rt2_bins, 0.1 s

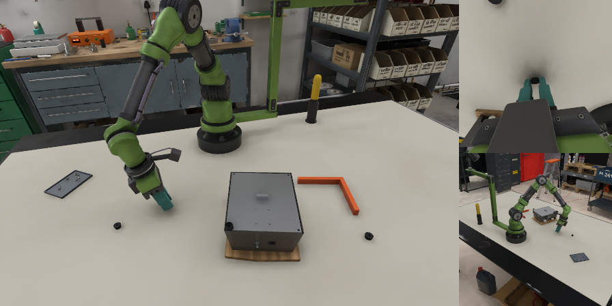R 301 -206 23, -3 27 -96, -99 -16 -1, 18. Camera 825 -128 505, -82 16 -56, 22 97 -4

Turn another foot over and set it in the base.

0 127 129 128 115 126 128 212
